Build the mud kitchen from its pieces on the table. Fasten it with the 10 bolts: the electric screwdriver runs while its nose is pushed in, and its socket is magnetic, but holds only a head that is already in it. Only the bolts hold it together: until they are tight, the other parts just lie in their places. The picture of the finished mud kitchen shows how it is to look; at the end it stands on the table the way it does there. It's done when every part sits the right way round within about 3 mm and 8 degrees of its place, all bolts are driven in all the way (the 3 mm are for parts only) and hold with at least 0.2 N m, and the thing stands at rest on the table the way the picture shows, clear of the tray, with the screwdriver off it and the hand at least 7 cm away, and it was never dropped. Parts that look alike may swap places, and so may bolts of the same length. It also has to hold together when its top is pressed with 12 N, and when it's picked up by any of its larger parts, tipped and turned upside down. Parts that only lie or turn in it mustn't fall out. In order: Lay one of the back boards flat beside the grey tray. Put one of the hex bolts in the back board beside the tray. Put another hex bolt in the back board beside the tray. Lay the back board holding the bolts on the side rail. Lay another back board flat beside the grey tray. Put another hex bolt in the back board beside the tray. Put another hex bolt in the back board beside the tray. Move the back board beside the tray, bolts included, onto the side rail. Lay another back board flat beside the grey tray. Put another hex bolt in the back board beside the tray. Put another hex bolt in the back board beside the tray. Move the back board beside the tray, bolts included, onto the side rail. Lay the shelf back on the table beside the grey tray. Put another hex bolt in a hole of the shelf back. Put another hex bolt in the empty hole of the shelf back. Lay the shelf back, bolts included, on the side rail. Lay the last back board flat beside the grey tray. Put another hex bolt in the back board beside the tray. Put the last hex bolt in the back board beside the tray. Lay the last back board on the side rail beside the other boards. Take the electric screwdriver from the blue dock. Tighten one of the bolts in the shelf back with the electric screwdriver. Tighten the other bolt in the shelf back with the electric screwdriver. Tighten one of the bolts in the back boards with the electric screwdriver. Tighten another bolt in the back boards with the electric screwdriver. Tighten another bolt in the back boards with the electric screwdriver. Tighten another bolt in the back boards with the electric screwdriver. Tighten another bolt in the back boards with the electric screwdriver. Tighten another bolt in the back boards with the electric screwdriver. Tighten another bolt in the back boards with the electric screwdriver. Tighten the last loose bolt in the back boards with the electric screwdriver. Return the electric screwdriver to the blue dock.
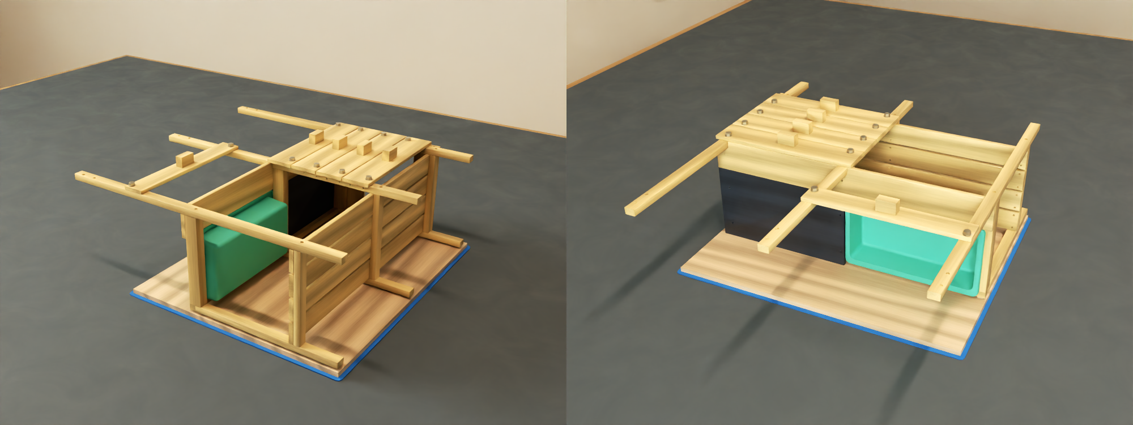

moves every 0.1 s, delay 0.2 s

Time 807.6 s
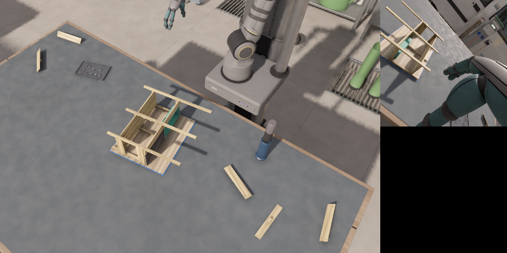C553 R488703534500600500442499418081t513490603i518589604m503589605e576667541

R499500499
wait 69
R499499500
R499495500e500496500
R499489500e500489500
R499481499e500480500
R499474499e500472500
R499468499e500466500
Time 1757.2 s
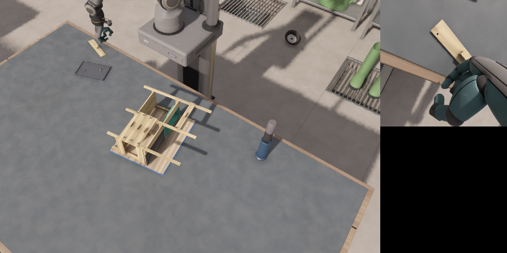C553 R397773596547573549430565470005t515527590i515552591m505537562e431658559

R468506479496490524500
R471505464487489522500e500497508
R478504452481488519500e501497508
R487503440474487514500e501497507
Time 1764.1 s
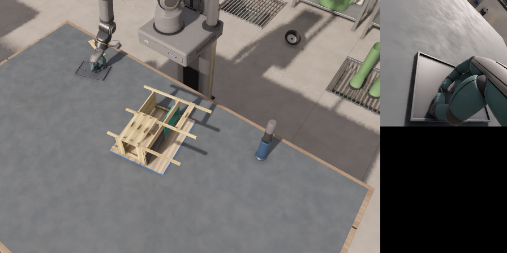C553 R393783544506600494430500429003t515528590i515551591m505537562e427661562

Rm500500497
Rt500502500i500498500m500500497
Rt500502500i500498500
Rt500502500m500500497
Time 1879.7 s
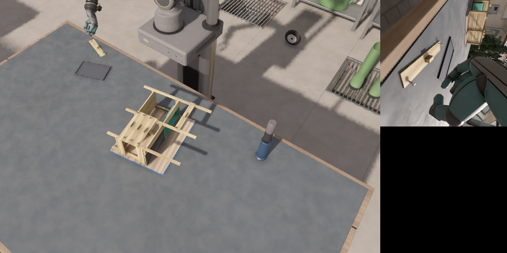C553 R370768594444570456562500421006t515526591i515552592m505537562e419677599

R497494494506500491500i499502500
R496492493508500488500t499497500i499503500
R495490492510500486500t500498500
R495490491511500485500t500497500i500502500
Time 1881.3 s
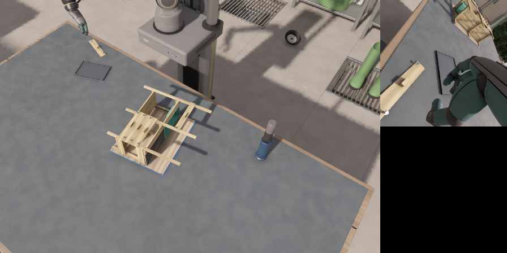C553 R371758583497600497559499419016t514519591i514559592m505537562e417673576

hold
hold
hold
hold
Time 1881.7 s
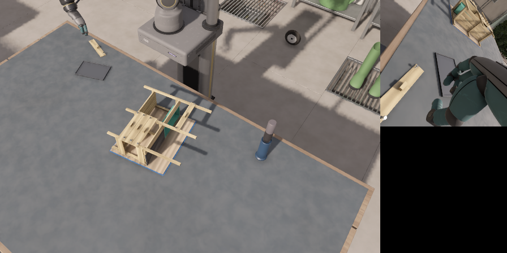C553 R371758582501600500558499419016t514519591i514559592m505537562e417674574

hold
R500499500
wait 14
R502505500
R505511501
R510521502e499502503
R515530502
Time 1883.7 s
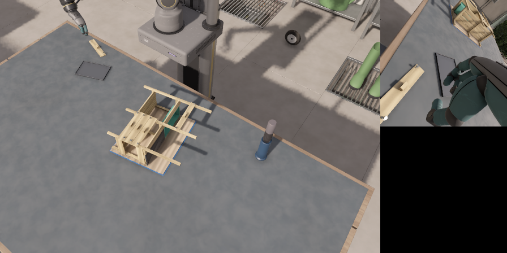C553 R371759582501600500558499419016t514519591i514559592m505537562e417674575

R519535502
R521536501
R517531501
R512527501
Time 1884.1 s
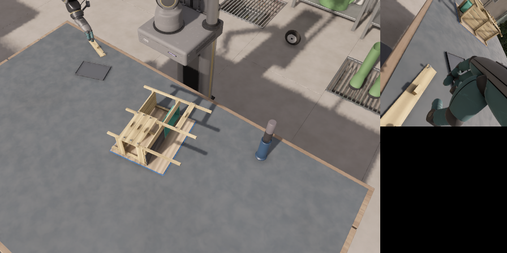C553 R377770583501600499558499419016t514519591i514559592m505537562e416676575

R506520501
R502516500
R500511500
R500508500
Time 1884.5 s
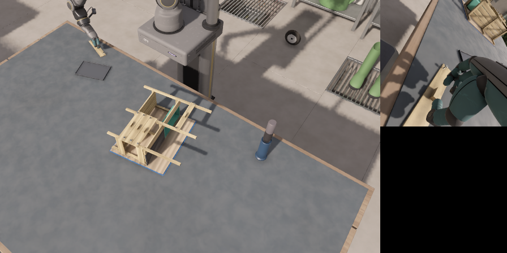C553 R381779583501600500558499419016t514519591i514559592m505537562e414680575

R500505500
R500503500500501500500
R500502500
hold
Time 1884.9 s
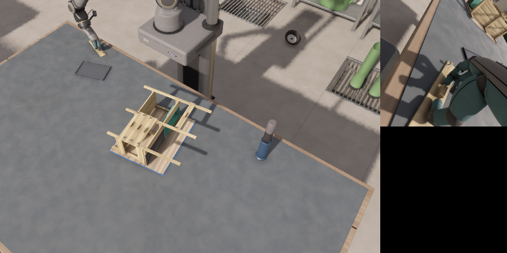C553 R381782583501600500558499419016t514519591i514559592m505537562e413682576

hold
Ri499500500
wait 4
Ri500501500
hold
hold
R500500499
Rt500501500i500499500
Rt500504499i500497499m500500499
Rt501506498i501495498m500500497
Ri501495499
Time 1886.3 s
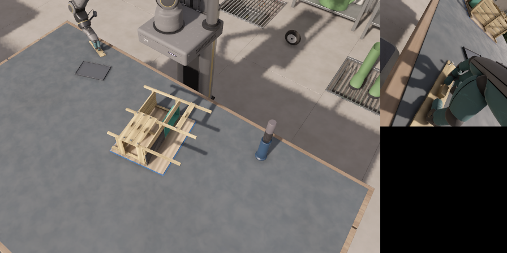C553 R381783584501600500557499418016t514520591i514559591m505537562e413682576

Rt500504499m500500497
Ri500498500m500500497
Rt500503500i500498500
Ri500497500m500500497
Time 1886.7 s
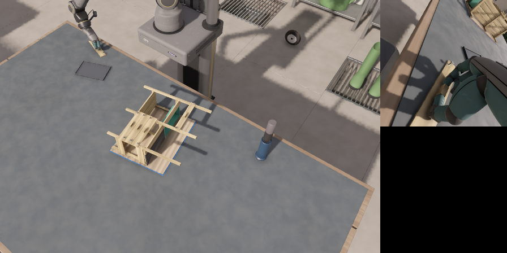C553 R381783583501600500557499418008t515525589i515554590m505537558e413682576

Rt500503499
Rt501503499i501496499m500500498
Rm500500498
Rt500502500i500498500m500501498
Rt500501500i500499500m500501500
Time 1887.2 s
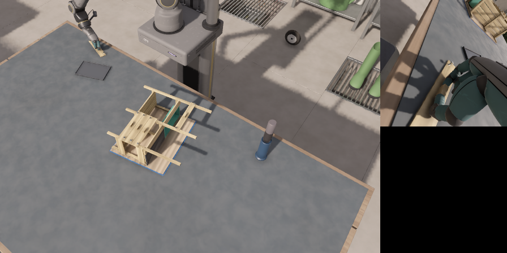C553 R381783583501600500557499418006t515526589i515553591m505537554e413682576

R501500499t500503499i500497499m500500501
Rt500504499i500496499m500500501
Rm500500499
Ri501496499
Rt501505498
Ri501496498
hold
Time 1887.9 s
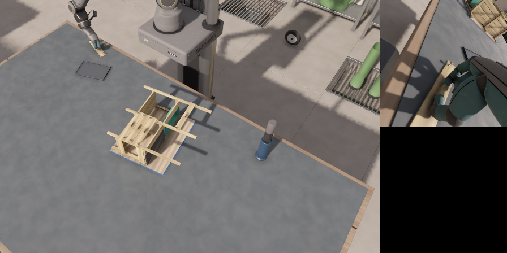C553 R381783583501600500557499418006t515526590i515553591m505538553e413682576

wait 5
R500500500
hold
hold
hold
hold
R500498500t500505499
R500495500
R500492500
R500489499
R500488499
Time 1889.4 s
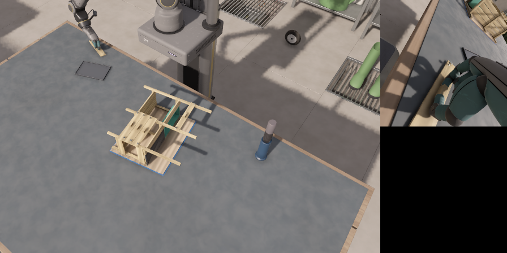C553 R381782583501600500557499418006t515527590i515553591m505538553e414682576

R500488497
R500489493500502500500
R501488488500503500500
R502488483500504500500
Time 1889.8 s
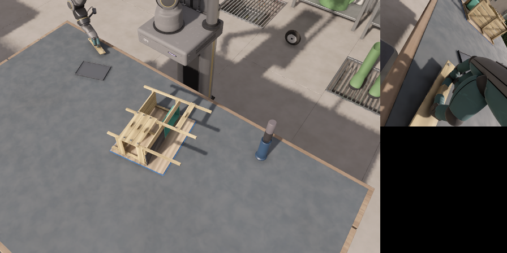C553 R381778583501600500557499418006t515527590i515553591m505538553e414679575

R503489480500505500500
R504491478500505500500
R504494477500505500500
R504495477500505500500
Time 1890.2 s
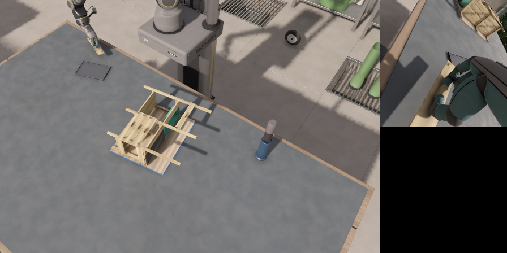C553 R382774577501600500553499415006t515527590i515553591m505538553e417674572

R505496477500505500500
R505497478499506500500
R505498478499506500500
R505498478500506499500
